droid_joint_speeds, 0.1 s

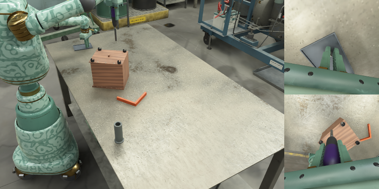R joints 111 12 -96 58 144 -118 62, 574 -88 1158, 0 0 -100, 41 -91 1, 30. L joints 41 34 -31 58 74 -99 -14, 514 403 775, 0 0 -100, -75 -67 0, 9. Torso joints 368. Base. Camera 7 -1523 1711, 37 71 -59, 88 -47 -1

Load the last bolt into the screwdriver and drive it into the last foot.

[0.07, -0.09, 0.01, 0.37, 0.02, 0.11, 0.23, 1.00, 0.00, 0.00, 0.00, 0.01, 0.00, 0.00, 0.01, 0.95, 0.000, 0.000, 0.000, 0.00]
